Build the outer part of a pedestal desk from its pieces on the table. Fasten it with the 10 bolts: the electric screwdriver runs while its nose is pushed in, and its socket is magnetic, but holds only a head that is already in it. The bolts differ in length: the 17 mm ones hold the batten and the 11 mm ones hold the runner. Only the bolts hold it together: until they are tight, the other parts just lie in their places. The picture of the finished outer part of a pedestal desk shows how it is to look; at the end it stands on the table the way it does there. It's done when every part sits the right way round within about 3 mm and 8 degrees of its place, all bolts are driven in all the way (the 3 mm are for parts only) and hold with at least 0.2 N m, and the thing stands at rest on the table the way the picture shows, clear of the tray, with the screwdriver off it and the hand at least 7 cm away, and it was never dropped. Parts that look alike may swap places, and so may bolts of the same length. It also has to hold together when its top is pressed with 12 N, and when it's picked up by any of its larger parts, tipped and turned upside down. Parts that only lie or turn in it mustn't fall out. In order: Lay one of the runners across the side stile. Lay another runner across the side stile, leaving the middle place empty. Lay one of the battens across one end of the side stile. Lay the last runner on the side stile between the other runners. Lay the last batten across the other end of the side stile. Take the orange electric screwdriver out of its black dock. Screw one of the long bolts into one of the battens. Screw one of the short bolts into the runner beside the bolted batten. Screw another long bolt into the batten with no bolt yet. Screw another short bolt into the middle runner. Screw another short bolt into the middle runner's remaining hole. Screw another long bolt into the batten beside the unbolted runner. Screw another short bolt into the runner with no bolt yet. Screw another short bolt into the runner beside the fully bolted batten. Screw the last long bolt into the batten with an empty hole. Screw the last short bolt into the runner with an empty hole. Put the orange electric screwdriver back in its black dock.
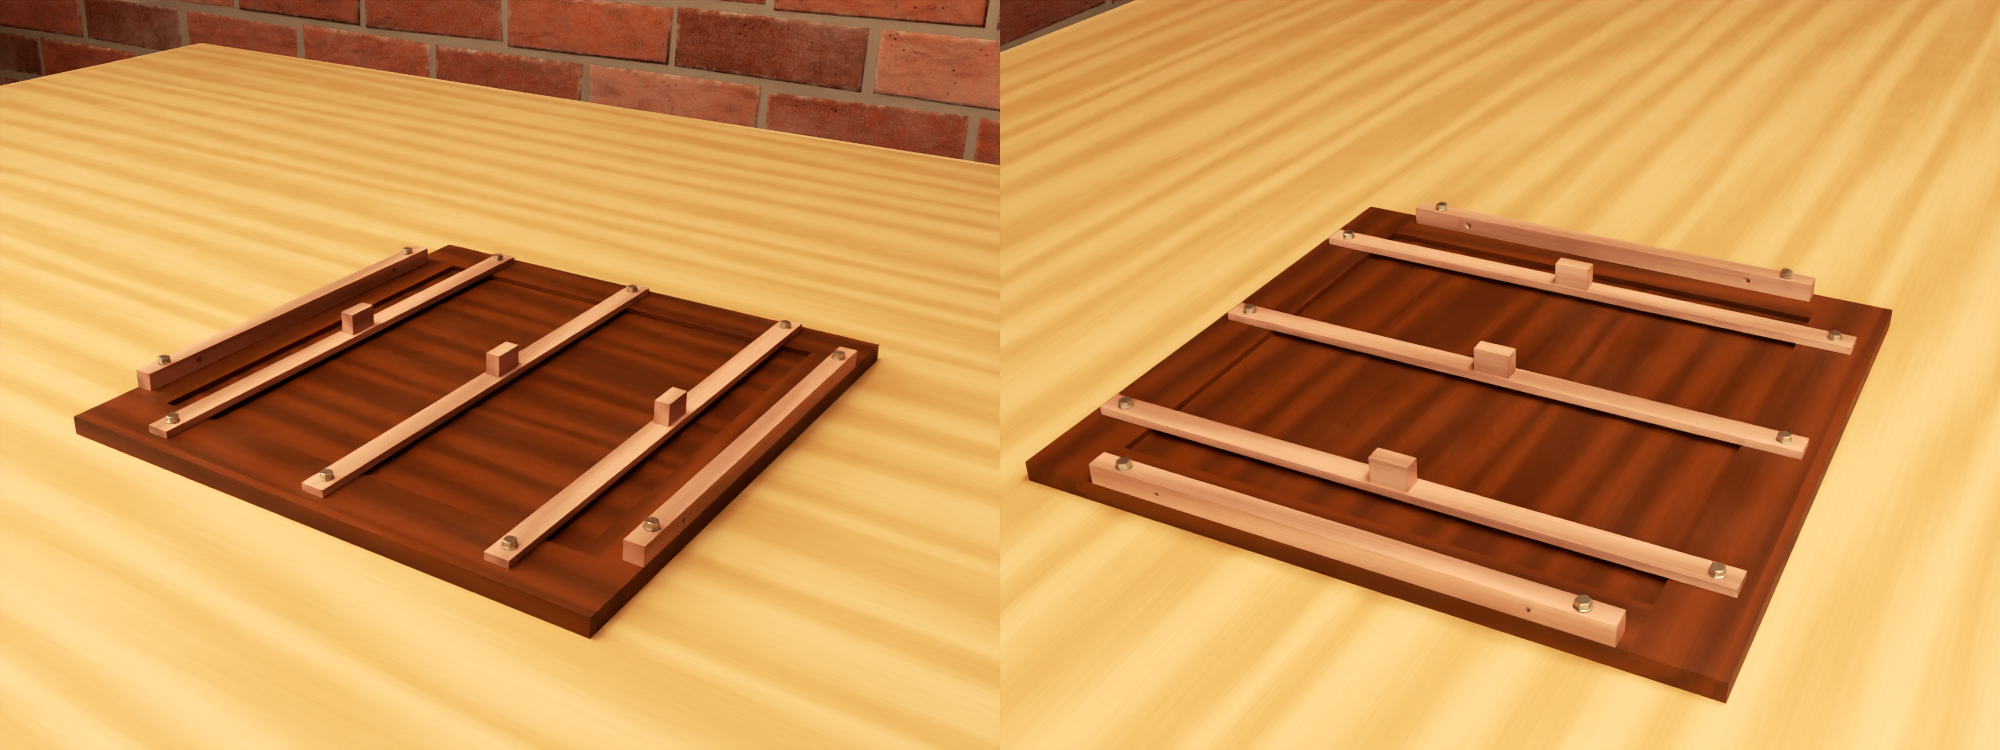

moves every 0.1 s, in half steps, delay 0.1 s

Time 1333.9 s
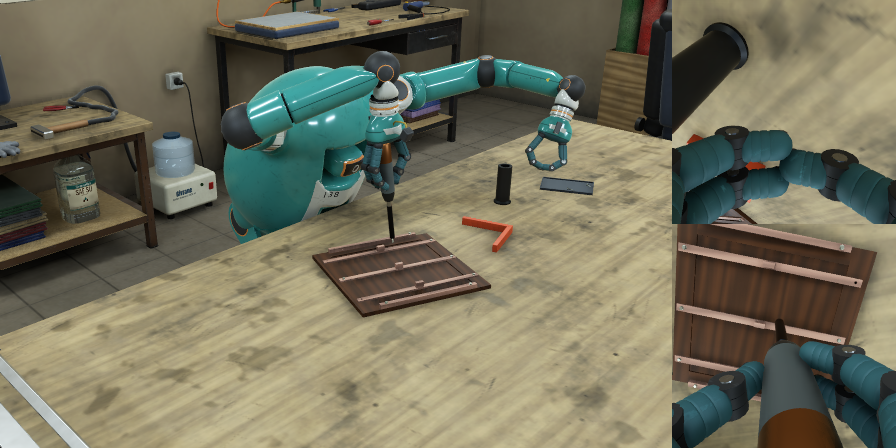C524 R522640620507600500420506441020t500481645i512517647m488520647e449608617 L635676733465588466594530481000t500507629i512495630m488495630e608626810

R471520459496500505500e476502500 L543518533525442506500t500503500
R471522459496500505500 L544520532525442506500
R475522457496500505500 L540518529525442506500i500499500
R478524455496500505500 L539516528524440505500
R478522455496500505500 L539514528522440504500
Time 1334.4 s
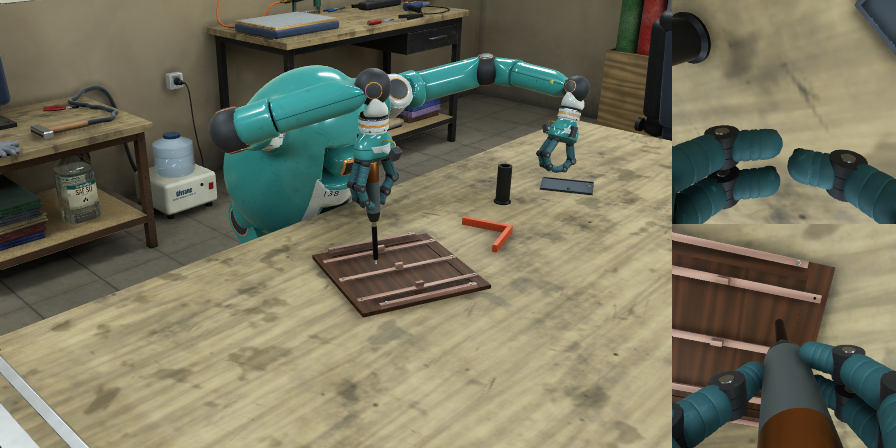C524 R514647608502600497420500441020t500481645i512517647m488520647e443610617 L647681742477593473586533539003t500511630i512491631m488491631e607625811

R476520458496500505500 L538514530519440504500
R479522468 L538514530518438503500
R485524477496500502500 L540512529517438500500
R492524487 L539512531517440500500
R496524495 L538514533514440501500
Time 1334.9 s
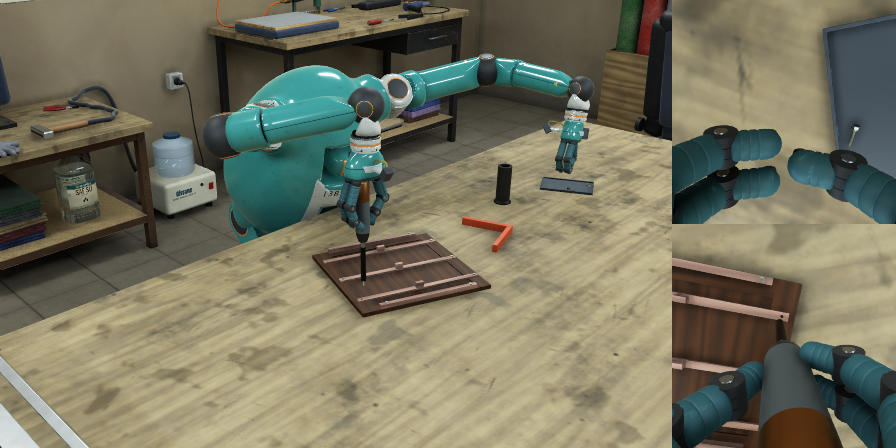C524 R509653599498600494420495441020t500481645i512517647m488520647e439613617 L658685750488597480548523585003t500511629i512490631m488491631e607625811

R500522500 L533514529513446499500
R500518503 L528514523513454499500
R500510503 L521510515508466499500
R499506502 L513506509506480499500
L508502506503490500500
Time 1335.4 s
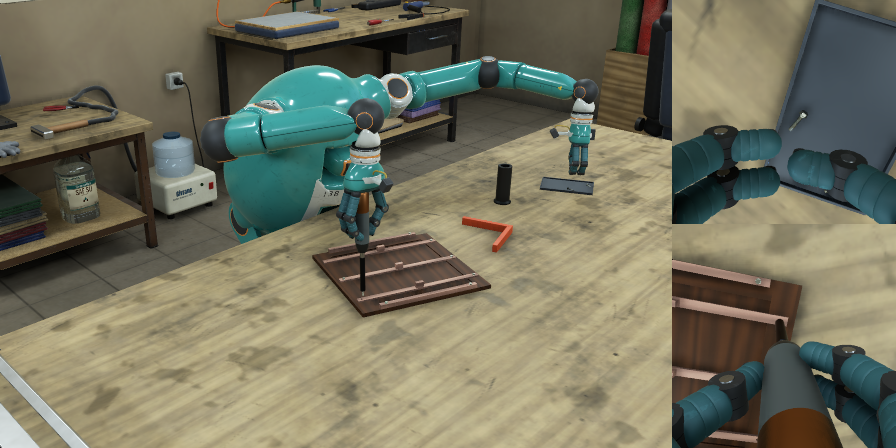C524 R509659598498600494420495441020t500481645i512517647m488520647e438615616 L666688757496599487508513599003t500511629i512490631m488491631e608626809

R500500500
L500500500
hold
hold
hold
hold
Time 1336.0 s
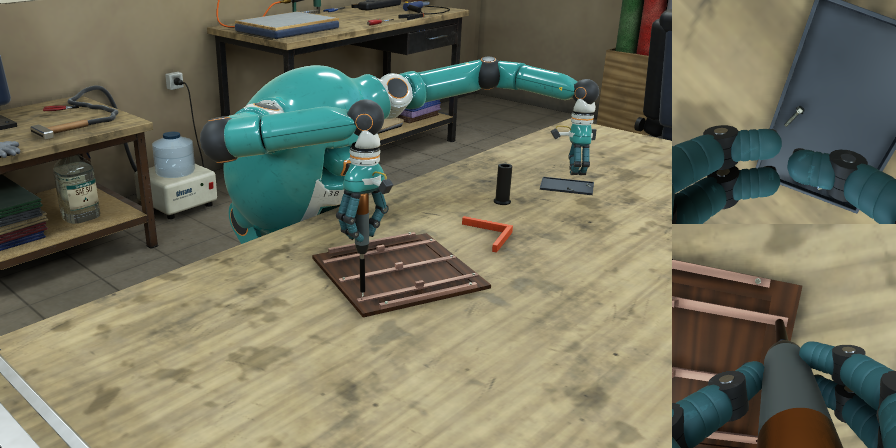C524 R509659598498600494420495441020t500481645i512517647m488520647e438615616 L666689757496599488505513599003t500511629i512490631m488491631e608627809

hold
hold
hold
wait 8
L500506500
L500514500
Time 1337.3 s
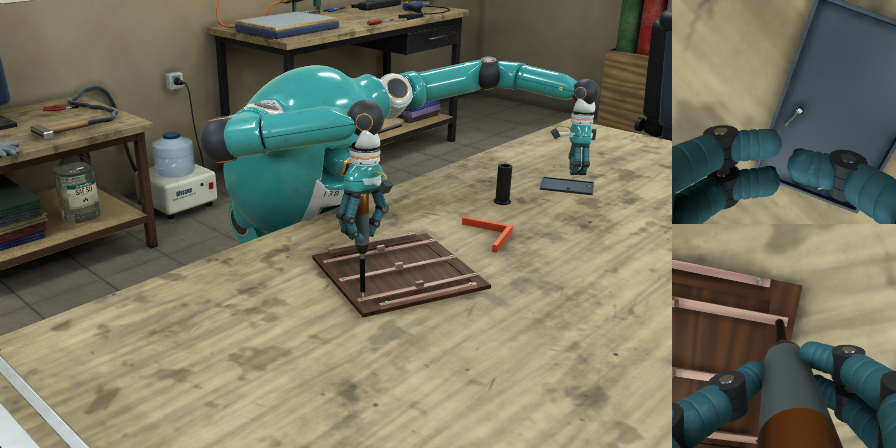C524 R509659598498600494420495441020t500481645i512517647m488520647e438615616 L666689757496599488505513599003t500511629i512490631m488491631e608627809

L500530500
L501544498500502500500
L503544500
L502534501500502500500
L500522500
